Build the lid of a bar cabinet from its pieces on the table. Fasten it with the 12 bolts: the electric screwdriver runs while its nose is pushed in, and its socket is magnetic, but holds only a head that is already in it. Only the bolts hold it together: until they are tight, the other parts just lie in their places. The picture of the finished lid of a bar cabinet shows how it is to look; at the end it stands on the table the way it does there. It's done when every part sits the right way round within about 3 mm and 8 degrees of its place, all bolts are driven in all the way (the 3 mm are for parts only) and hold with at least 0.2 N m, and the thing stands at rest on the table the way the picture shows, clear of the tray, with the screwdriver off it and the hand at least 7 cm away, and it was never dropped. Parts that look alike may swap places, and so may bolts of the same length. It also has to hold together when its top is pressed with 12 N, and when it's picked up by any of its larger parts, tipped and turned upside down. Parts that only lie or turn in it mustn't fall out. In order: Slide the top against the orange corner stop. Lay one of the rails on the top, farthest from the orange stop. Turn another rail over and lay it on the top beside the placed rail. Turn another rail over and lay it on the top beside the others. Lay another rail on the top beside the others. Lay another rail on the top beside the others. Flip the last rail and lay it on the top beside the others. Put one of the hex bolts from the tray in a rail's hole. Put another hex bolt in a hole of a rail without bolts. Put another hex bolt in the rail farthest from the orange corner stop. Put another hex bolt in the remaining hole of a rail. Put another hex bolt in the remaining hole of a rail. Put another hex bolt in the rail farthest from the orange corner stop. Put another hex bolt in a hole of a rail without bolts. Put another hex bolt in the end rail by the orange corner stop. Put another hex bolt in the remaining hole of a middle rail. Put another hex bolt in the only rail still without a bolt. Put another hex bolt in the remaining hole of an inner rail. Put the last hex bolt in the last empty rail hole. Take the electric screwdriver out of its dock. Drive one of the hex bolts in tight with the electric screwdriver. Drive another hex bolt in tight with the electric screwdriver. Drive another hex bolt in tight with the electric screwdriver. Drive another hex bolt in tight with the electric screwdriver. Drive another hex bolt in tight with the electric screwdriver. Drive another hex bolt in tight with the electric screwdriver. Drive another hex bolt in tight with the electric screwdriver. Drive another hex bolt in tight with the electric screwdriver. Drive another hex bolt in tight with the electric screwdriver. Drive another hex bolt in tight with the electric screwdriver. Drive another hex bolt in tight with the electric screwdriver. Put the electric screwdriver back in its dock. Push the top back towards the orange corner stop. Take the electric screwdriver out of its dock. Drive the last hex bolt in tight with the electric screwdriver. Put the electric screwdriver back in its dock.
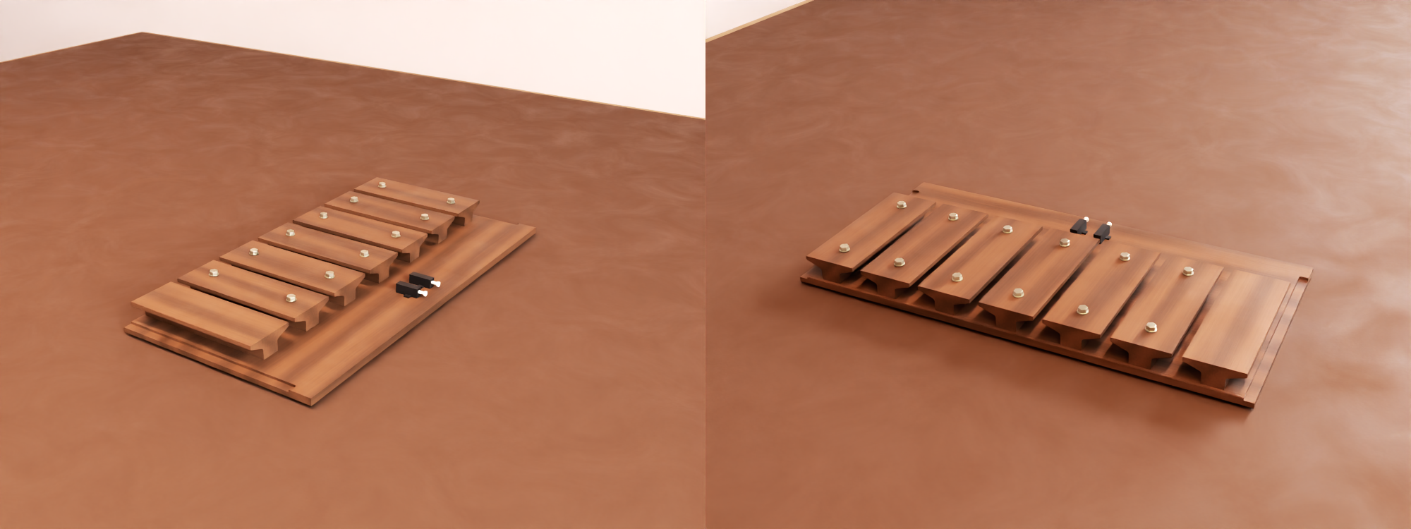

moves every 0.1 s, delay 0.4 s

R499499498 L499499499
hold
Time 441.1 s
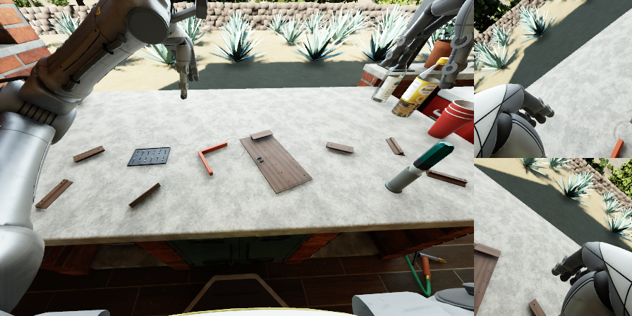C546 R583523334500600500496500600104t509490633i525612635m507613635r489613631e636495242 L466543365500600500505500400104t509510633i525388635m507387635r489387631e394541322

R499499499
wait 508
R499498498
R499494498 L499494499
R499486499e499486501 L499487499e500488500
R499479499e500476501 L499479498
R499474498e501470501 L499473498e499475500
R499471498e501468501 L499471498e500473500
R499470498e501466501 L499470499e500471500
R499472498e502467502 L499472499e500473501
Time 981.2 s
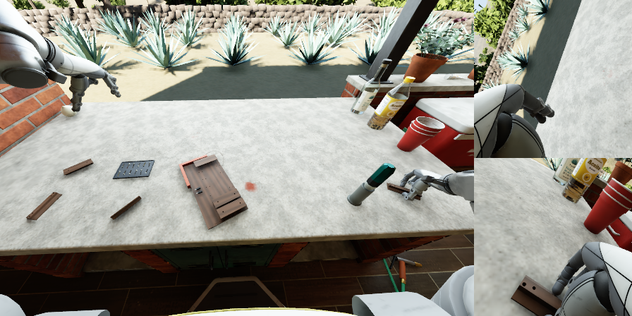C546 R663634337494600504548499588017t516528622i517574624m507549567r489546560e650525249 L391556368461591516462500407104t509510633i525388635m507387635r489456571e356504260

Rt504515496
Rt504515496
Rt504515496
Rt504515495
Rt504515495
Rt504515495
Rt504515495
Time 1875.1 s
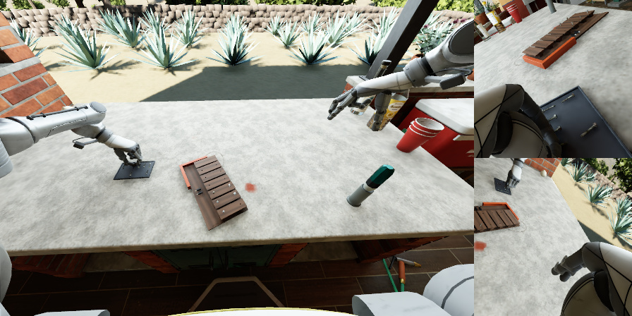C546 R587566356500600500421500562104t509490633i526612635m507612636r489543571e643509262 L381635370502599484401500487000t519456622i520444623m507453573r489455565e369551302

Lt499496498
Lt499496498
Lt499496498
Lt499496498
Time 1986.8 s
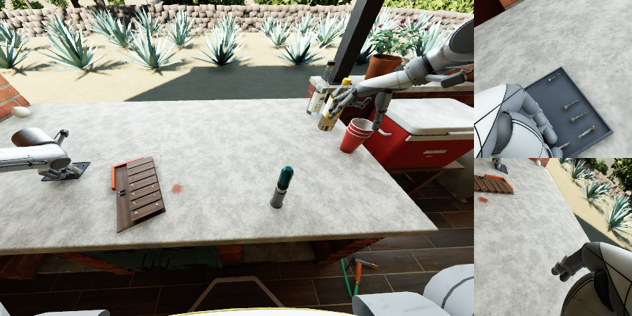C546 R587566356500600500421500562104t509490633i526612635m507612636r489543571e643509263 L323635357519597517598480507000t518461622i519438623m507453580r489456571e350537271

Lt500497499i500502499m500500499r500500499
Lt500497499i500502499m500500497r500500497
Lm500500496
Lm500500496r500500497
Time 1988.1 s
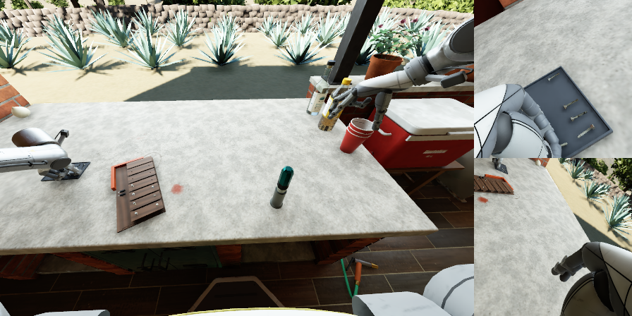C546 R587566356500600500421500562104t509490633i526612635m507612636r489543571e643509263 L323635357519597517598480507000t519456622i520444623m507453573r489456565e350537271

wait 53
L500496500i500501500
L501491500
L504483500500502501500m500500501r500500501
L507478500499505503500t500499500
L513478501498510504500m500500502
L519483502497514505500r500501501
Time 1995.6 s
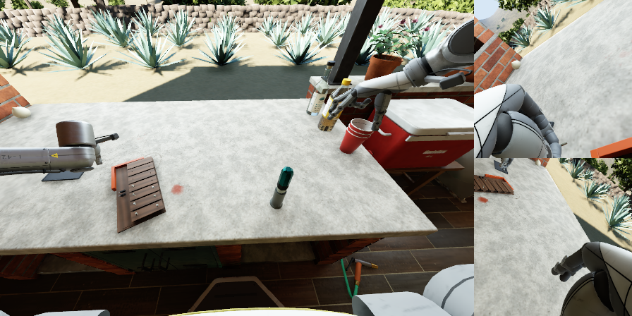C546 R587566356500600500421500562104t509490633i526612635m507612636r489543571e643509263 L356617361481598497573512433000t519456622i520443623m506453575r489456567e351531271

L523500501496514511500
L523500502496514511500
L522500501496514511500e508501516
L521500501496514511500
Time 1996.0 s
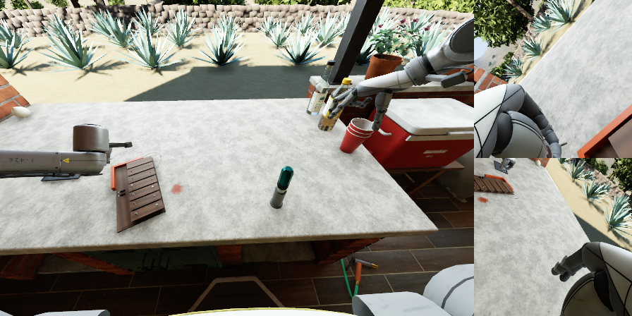C546 R587566356500600500421500562104t509490633i526612635m507612636r489543571e643509263 L367616363463593497551518416000t519456622i520443623m506453575r489456567e353531275

L521501501496514511500
L521501500496513512500
L521502500496513512500
L520502501496513512500
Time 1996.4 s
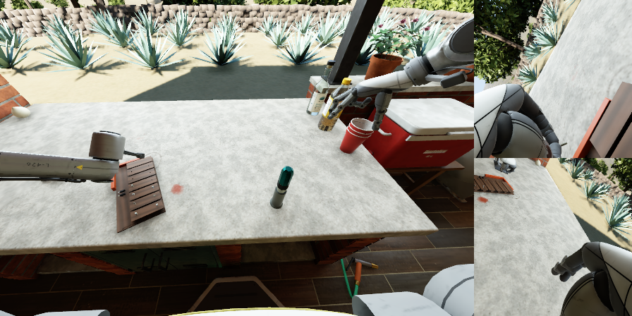C546 R587566356500600500421500562104t509490633i526612635m507612636r489543571e643509263 L376616363447585502528519406000t519455622i520443623m506453575r489456567e356532281

L520503500496514512500
L519503500497514512500e511502517
Re499499503 L519504500497513513500
L520504500497513513500
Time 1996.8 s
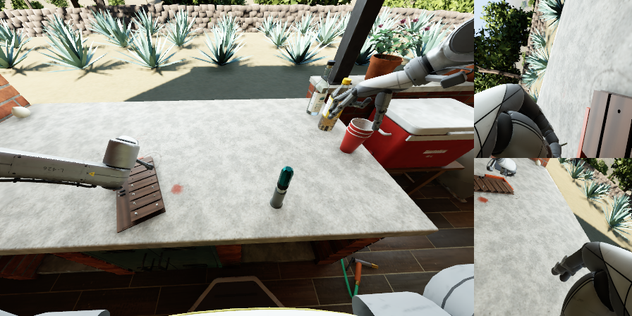C546 R587566356500600500421500562104t509490633i526612635m507612636r489543571e643509263 L385616364434574509505516401000t519455622i520444623m506453575r489456567e359534287

L519506500496512512500
L518506501497512512500
L514511500497510510500e507516511
Re499499503 L509514500498507507500
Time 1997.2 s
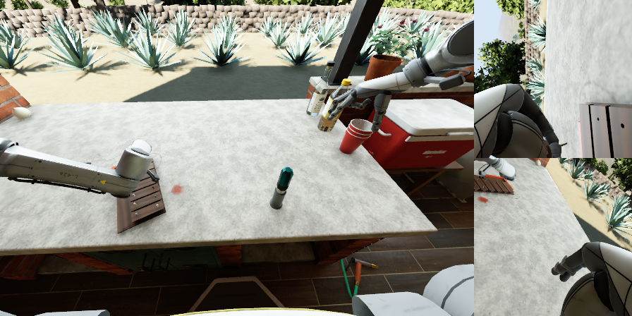C546 R587566356500600500421500561104t509490633i526612635m507612636r489543571e643509263 L393618365423561520482510402000t519455622i520444623m506453575r489456567e363535294

L504513499499504504500
L501509499
L500504499
L500503499
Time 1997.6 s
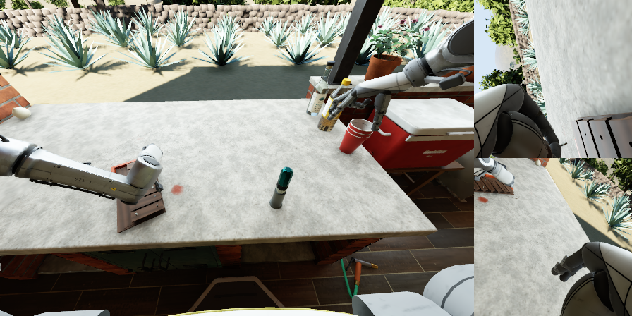C546 R587567356500600500421500562104t509490633i526612635m507612636r489543571e643510263 L399622366418549530465500406000t519455622i520444623m506453575r489456567e367541299

L500502499
hold
L500500499
L500500499
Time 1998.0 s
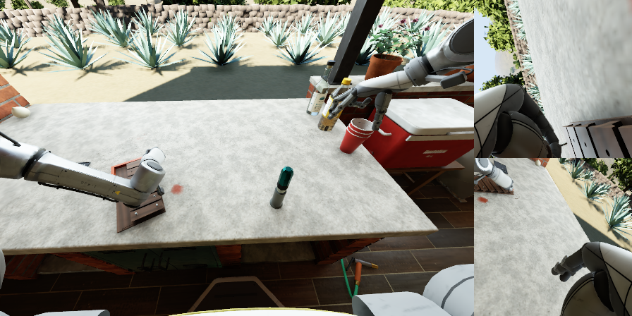C546 R587566356500600500421500562104t509490633i526612635m507612636r489543571e643509263 L400625366418547532463499407000t519455622i520444623m506453575r489456567e368544301

hold
hold
hold
hold
hold
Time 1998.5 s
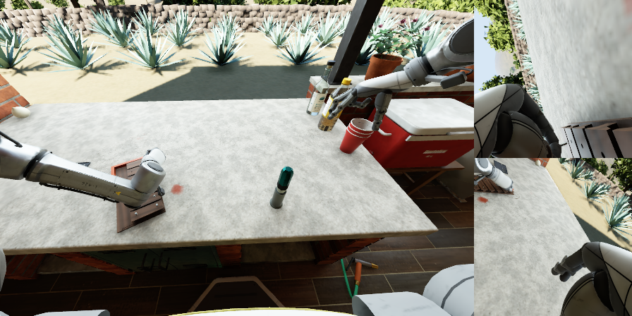C546 R587566356500600500421500562104t509490633i526612635m507612636r489543571e643509263 L400626366418547532463499407000t519455622i520444623m506453575r489456567e368545301

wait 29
L500500499500501501500
L501500499499501503500
L501501499499502505500
L501502499498503506500
L500502499498503505500e501507501
Re499499503 L500502499499502504500
L499503499
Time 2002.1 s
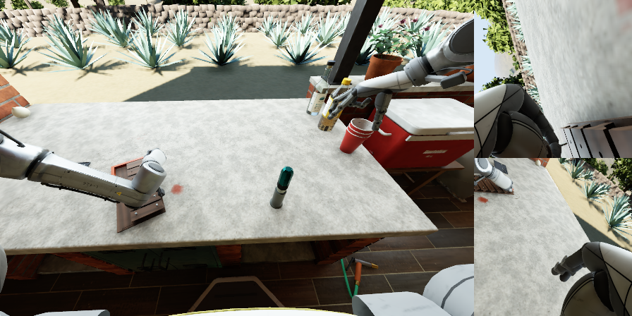C546 R587566356500600500421500562104t509490633i526612635m507612636r489543571e643509263 L401626366417545533462497408000t519455622i520444623m506453575r489456567e369545302

hold
L499498500500500500500
hold
L499500499
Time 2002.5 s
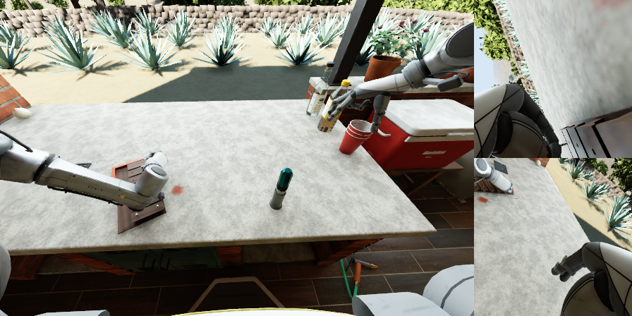C546 R587567356500600500421500561104t509490633i526612635m507612636r489543571e643509263 L401628366415540535459492409000t519455622i520444623m506453576r489456567e369547302

hold
L500500500
L500500500
L500501499
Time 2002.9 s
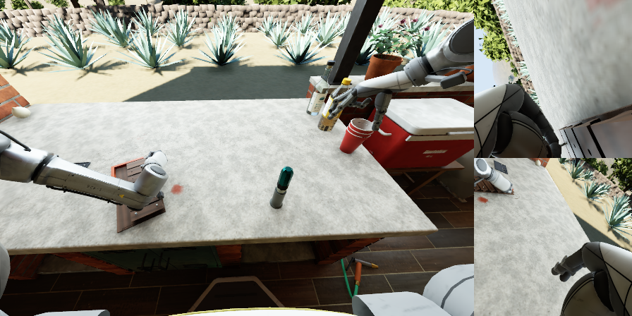C546 R587566356500600500421500561104t509490633i526612635m507612636r489543571e643510263 L400627366415540535459492409000t519455622i520444623m506452576r489456567e369548302

hold
hold
hold
hold
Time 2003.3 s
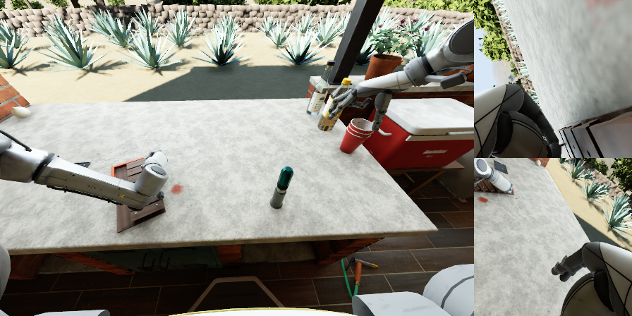C546 R587566356500600500421500562104t509490633i526612635m507612636r489543571e643510263 L400628366415540535459492409000t519455622i520444623m506452576r489456567e369548302

hold
hold
hold
hold
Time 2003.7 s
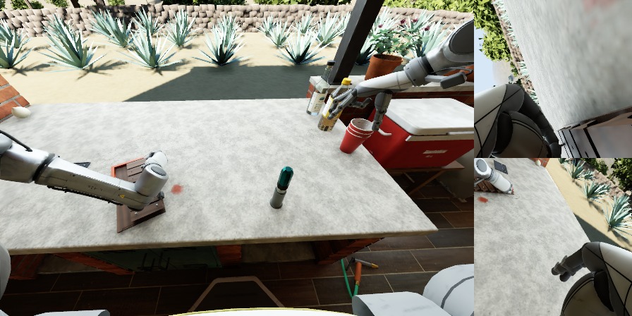C546 R587566356500600500421500562104t509490633i526612635m507612636r489543571e643510263 L400628366415540535459492409000t519456622i520444623m506452576r489456567e369548302

L500500499
Lm500501501r500500501
L500501499
hold
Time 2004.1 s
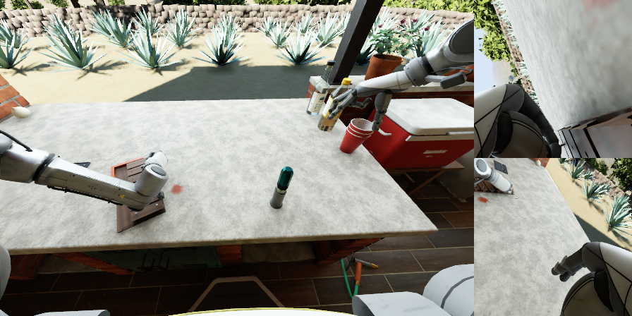C546 R587566356500600500421500562104t509490633i526612635m507612636r489543571e643510263 L400628366415540535459492409000t519456622i520444623m506452576r489456567e369548302

Lt500500499
Lt500501500i500499500m500499500
hold
Lt500501500i500498500
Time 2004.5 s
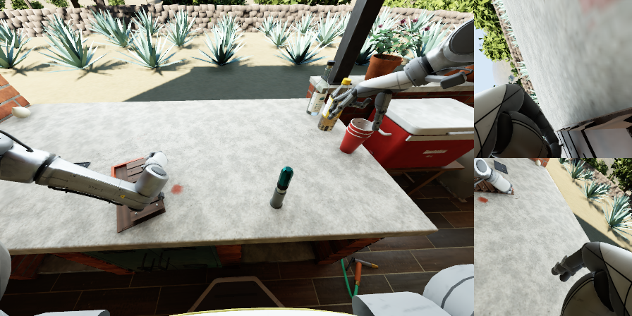C546 R587566356500600500421500562104t509490633i526612635m507612636r489543571e643510263 L401629366415540535459492409000t519456622i520444623m506453577r489456568e369549302

Lt499504500i499496500m500500501r500500501
Lt499506500i499494500m500500502r500501502
Lm500500503r500501502
Li500497501r500500502
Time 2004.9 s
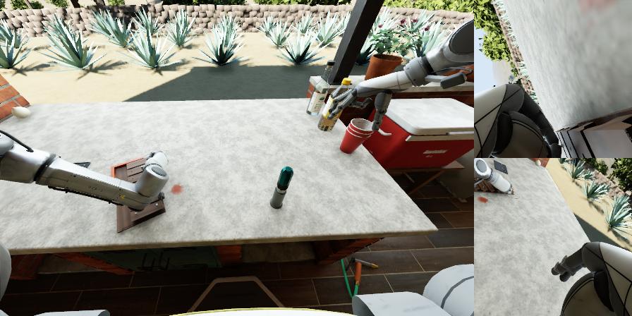C546 R587566356500600500421500562104t509490633i526612635m507612636r489543571e643510263 L401629366415540535459492409000t518457622i520443623m506452577r489456568e369549302

hold
hold
hold
hold
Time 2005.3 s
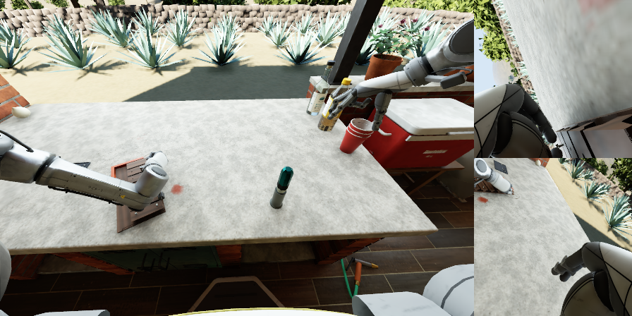C546 R587566356500600500421500562104t509490633i526612635m507612636r489543571e643510263 L401629366415540535459492409001t518462622i519437623m506453579r489457570e369549302

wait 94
L501497498
L502493496
L500488495500499499500
L497483494501497497500
L493481494502494494500
L488485495503491491500
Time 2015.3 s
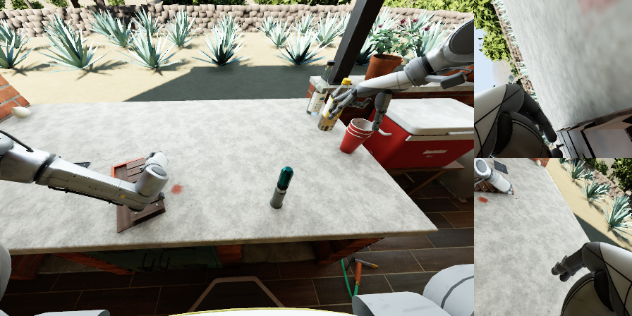C546 R587566356500600500421500562104t509490633i526612635m507612636r489543571e643510263 L401628366415540535459492409002t518463622i519436624m506452580r489456571e369549302

L483489497503489489500
L479493499503488487500e490492487
Re499499503 L478495500504487487500
L478497500504487487500e491495487
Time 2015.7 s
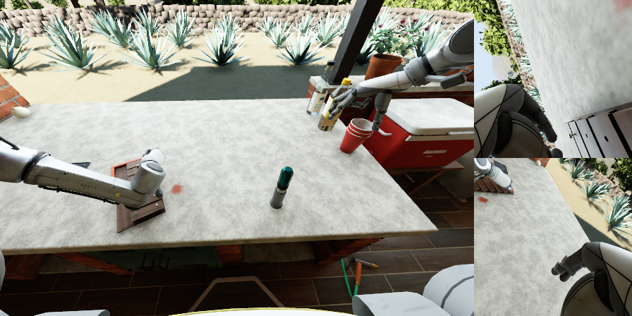C546 R587566356500600500421500561104t509490633i526612635m507612636r489543571e643510263 L400623364415542533462494408002t517463622i519436624m506452580r489456571e366545299

L478497500504487487500
L477494500505487488500
L476497499504487488500t500499500i500501500
L476496499504487487500
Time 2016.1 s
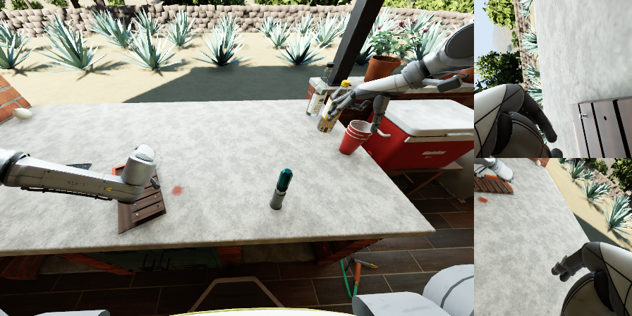C546 R587568356500600500421500561104t509490633i526612635m507612636r489543571e643510263 L392621363420557519480505402002t517463622i519436624m506452580r489456571e361544293

L476497499505487488500
L476497499505487488500
L477497499505486488500
L476497499505486489500e496493490
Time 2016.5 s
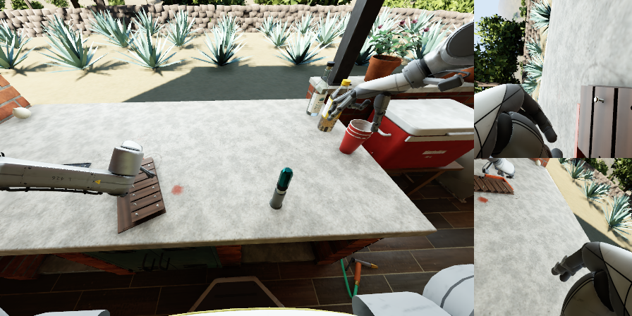C546 R587567356500600500421500561104t509490633i526612635m507612636r489543571e643510263 L382620363430571508502513401002t518462622i519436624m506452580r489456571e357541286

L476498499504486489500
L476498500504486489500
L476498500505486489500
L475499499505486489500
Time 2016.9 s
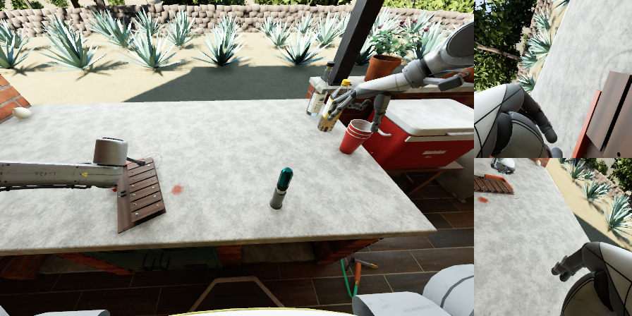C546 R587567356500600500421500562104t509490633i526612635m507612636r489543571e643510263 L374619363442582501522517404001t518462622i519437624m506452580r489456571e354539279

L475500498505486489500
L475499498505486490500
L475499498505485490500
L475500498505485490500
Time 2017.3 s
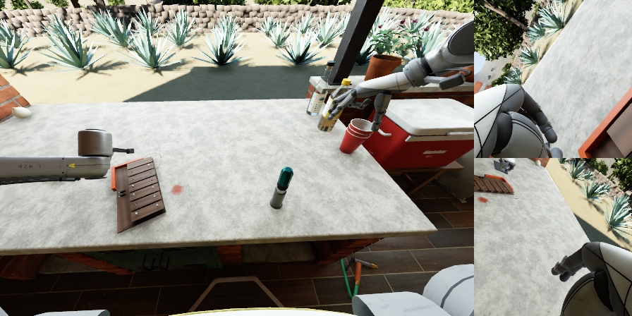C546 R587567356500600500421500562104t509490633i526612635m507612636r489543571e643510263 L363619363459591496548517414001t518462622i519437624m506452580r489456571e352536274

L474501497505485491500
L474500498505485491500
L474500499504485491500e501498499
Re499501502 L474501499504485491500
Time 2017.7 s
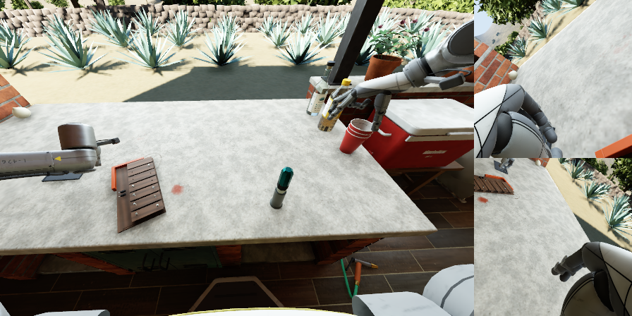C546 R587567356500600500421500562104t509490633i526612635m507612636r489543571e643510263 L353619363476597495568513428001t518462622i519437624m506452580r489456571e350536270

L474500499505484492500
L474501498504484492500
L474503497504484492500
L474501498504483492500
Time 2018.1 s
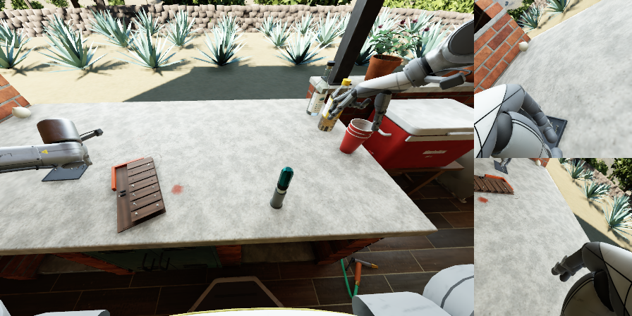C546 R587566356500600500421500561104t509490633i526612635m507612636r489543571e643510263 L342619362491600498584506447001t518462622i519437624m506452580r489456571e350534268

L474501498504484493500
L474502497504484493500
L474503497503483494500
L476506498503484494500
